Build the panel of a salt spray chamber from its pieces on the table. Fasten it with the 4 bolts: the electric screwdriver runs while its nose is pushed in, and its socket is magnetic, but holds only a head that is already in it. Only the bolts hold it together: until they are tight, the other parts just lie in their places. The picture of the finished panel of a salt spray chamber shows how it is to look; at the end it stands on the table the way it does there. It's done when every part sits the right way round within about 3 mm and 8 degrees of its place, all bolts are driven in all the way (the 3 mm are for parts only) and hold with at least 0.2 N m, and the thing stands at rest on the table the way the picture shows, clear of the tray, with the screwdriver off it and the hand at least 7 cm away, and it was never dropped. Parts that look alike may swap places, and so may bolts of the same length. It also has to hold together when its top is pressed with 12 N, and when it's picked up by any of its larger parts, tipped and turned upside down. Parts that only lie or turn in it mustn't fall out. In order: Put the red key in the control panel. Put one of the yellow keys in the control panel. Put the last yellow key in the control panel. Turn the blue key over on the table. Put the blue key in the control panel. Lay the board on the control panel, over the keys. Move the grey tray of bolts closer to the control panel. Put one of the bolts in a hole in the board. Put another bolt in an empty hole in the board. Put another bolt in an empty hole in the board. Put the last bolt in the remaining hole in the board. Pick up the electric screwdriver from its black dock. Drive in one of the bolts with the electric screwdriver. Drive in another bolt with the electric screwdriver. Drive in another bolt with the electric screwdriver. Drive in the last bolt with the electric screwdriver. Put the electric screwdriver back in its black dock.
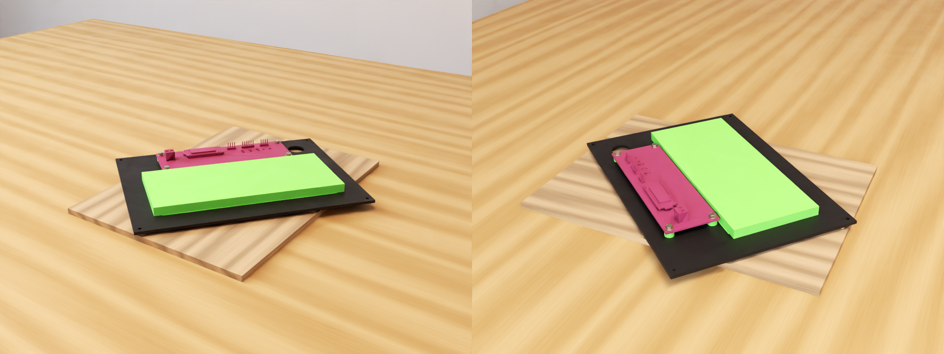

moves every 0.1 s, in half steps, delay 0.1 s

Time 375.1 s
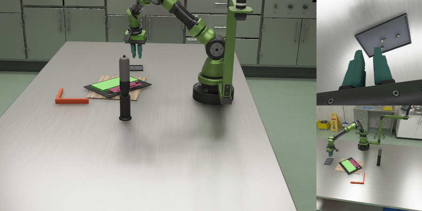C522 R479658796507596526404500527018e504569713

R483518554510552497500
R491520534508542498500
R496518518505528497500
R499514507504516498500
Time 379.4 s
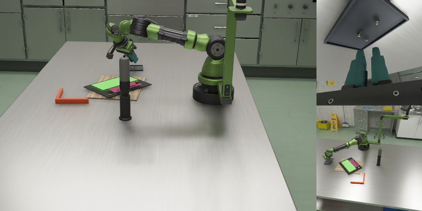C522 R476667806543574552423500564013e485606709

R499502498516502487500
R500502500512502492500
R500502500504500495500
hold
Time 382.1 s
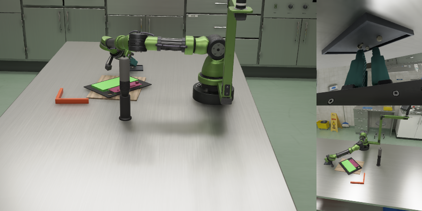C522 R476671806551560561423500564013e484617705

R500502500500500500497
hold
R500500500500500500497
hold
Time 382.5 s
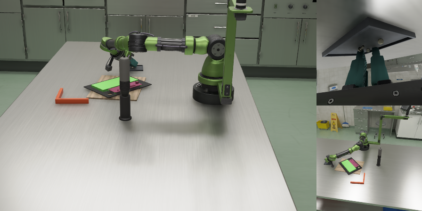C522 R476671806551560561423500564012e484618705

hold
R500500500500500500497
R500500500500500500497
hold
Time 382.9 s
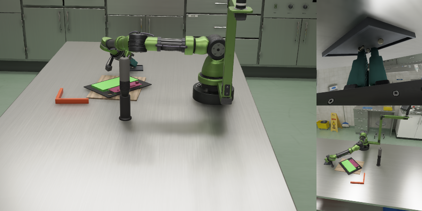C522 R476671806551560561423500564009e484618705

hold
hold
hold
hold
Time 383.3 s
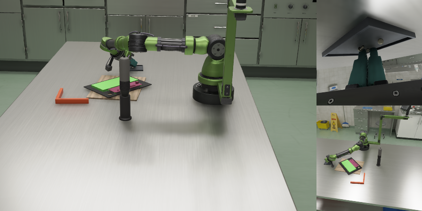C522 R476671806551560561423500564006e484618705

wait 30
R501494497498500501500
R502478490494500505500
R502464474486502512500
R504462442472502524500
R506470411462502531500
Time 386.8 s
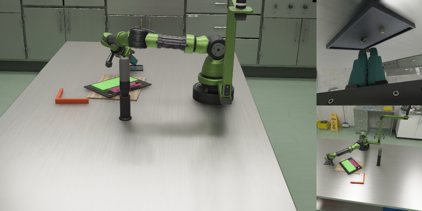C522 R477667804549566558424500565006e484611704

R508480394460504532500
R510488389464504530500
R512494384464504530500
R512498384466504529500
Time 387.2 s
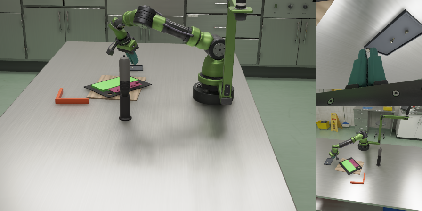C522 R478662783531588536425499566006e492587695

R511500382467502528500e560424469
R510502384467502528500
R508506394466504529500
R507510409466504526500
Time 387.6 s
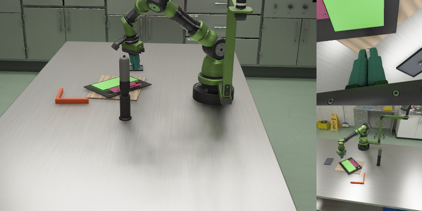C522 R480662758510599513426498568006e505570688

R503512433474502523500
R501514459480502517500
R501514479488502511500
R500512491494500505500
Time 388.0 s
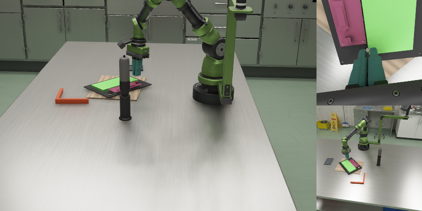C522 R481664743493600494428499569006e514561691

R499510498496500502500
R500506500
hold
hold
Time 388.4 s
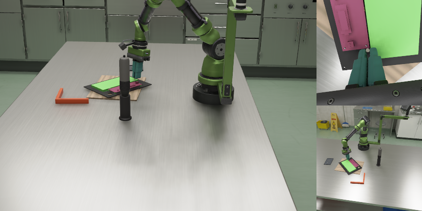C522 R480666742490599491428499570006e513561693

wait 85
R498504496
R496506493
R498508492
R499508494
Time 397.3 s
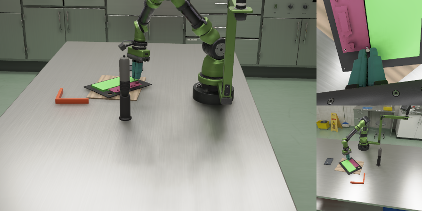C522 R480667741490599491428500570006e513561693

R498506496
R499502498
hold
hold
hold
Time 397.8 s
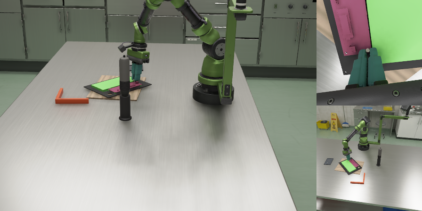C522 R480668740490599491428500570006e513562692

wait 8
R500500500502500499500
hold
R500502500502500499500
hold
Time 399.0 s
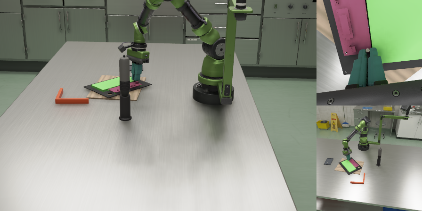C522 R480668740491599491428499570006e513562692

R500502500
R500502500
R500502500502500504500
R500502500500500504500
hold
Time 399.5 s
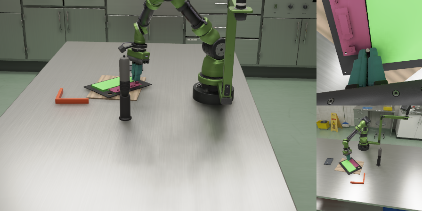C522 R480669740490599492428498570006e513562692

hold
hold
hold
Re513486520
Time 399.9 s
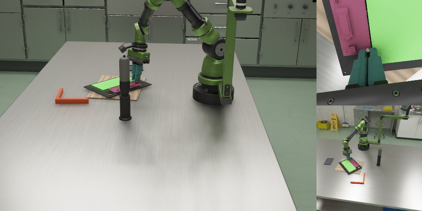C522 R480669740489599492428498570006e513561692

hold
hold
hold
hold
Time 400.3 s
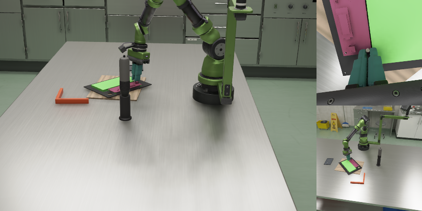C522 R480669740489599492428498570006e515560695

hold
R500500500500500500505
hold
hold
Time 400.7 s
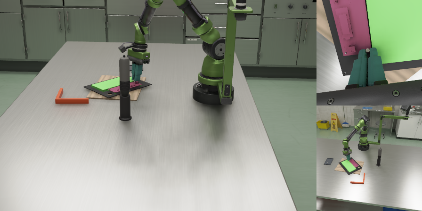C522 R480669740489599492428498570006e515560695

hold
hold
hold
hold
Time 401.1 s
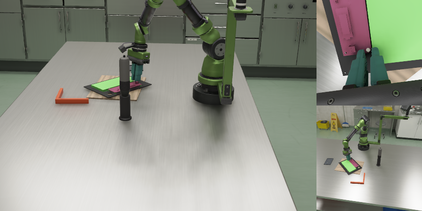C522 R480669740489599492428498570011e515560695

hold
hold
hold
hold
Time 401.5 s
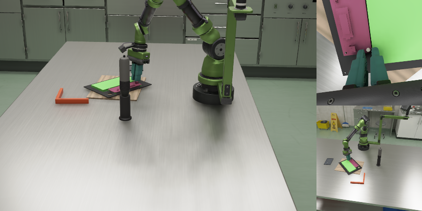C522 R480669740489599492428498570011e515560695

hold
hold
hold
hold
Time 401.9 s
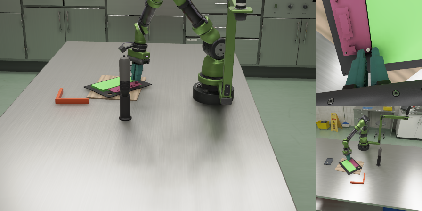C522 R480669740489599492428498570011e515560695

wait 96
R498500501500500500507
R497490508504500498500
R496474522506500495500
R489468548511500490500
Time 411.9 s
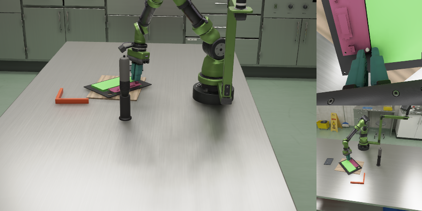C522 R480669740489599492428498570011e515560694

R483472576513500486500
R477480595514500484500
R476484605515500485500
R474488606515500485500
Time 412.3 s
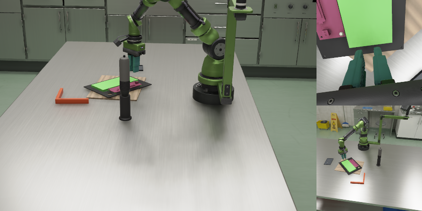C522 R476662756499600501428498569018e509564697

R472490607515500485500
R472494607515500485500
R475496608514500488500
R476500601514500488500
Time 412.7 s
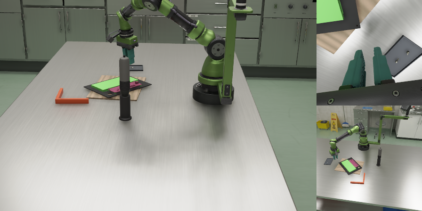C522 R471660779511599512428500569018e498575708

R477504591516500487500
R482510570514500488500
R488514547511500490500
R493514526506500495500
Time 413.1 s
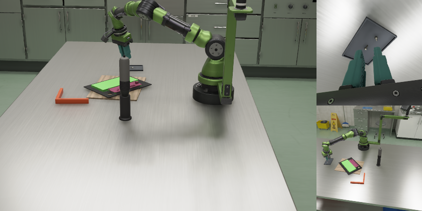C522 R467661798521596521428500569018e493588720

R498514513505500497500
R499512503
R498508501
hold
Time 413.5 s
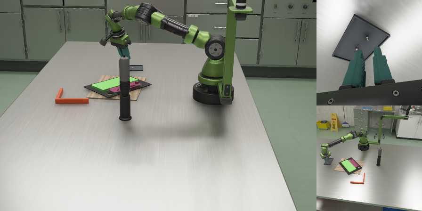C522 R466663802524594524428500570018e491592722

hold
hold
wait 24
R499504498507498492495
R499510498526498475500
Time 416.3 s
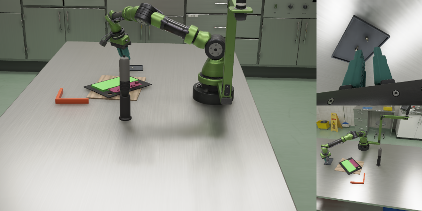C522 R466664802524594525428500569018e491593722

R498514496540498464500
R498512496543498462505
R498508496539498466500
R499506498529498474500
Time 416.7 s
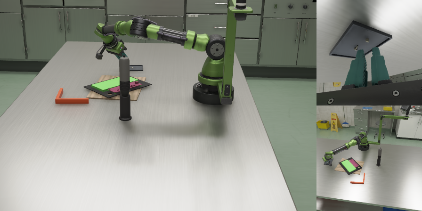C522 R466667801545575549427500568013e486605713

R499506498519500481500
R499504498512500489500
R499502498508500494500
R500500500
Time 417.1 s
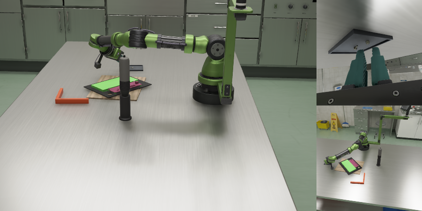C522 R465668801554561558426500568013e484615710

hold
hold
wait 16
R500502500
R501510502
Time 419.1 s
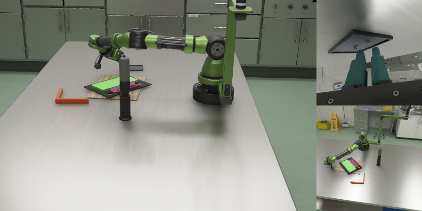C522 R465668801554560558427500568013e484616710

R502518504
R502518504
R502514504500500500497
R501508502500500500496
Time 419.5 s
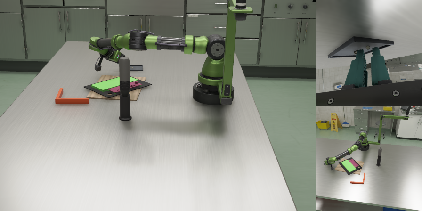C522 R466670801554560558427500568013e484618710

R500502500500500500509
hold
hold
R500500500500500500497
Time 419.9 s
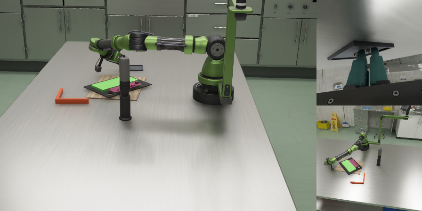C522 R466671801554560558427500568009e484618711

hold
R501500502500500500497
hold
R502500499500500500497
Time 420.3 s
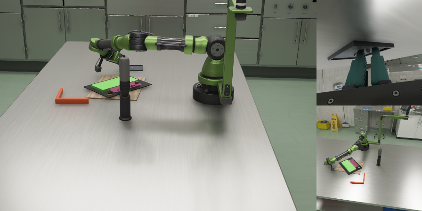C522 R466671801554560558427500568008e484618711

hold
hold
hold
hold
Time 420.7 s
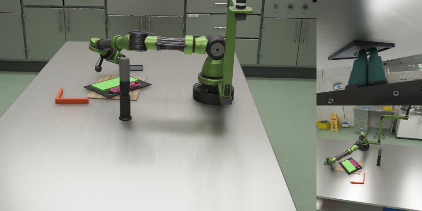C522 R466671801554560558427500568006e484618710

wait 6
Re502486508
hold
hold
hold
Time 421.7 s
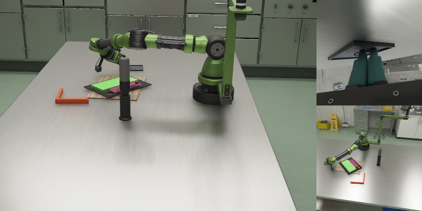C522 R466671801554560558427500568006e484616711

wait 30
R502486495496502505500
R504468487489504510500
R514460461479508520500
R527468430468514530500
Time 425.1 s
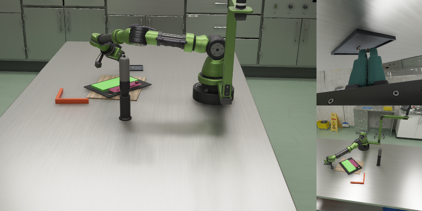C522 R466668800553564556428500569006e484612710

R535478407463516537500
R537488397464516539500
R538496395466518538500
R538500395467518540500
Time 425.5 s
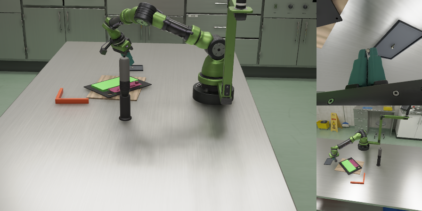C522 R474663779534589529436499577006e491588701

R538498395467518544500
R535498394466518547500
R533500395470516543500
R535500398475516538500
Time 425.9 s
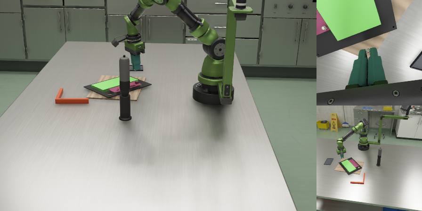C522 R481662757504600504447499585006e507566696

R534502406476514537500e591436507
R530506415477514539500
R521512437482512534500
R513514460484510526500
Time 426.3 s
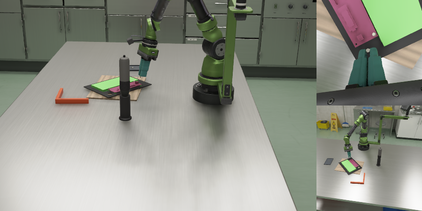C522 R488664737475596489457499590006e527552698

R505512479490506516500
R503512492496504509500
R501510497
R499508498498500501500
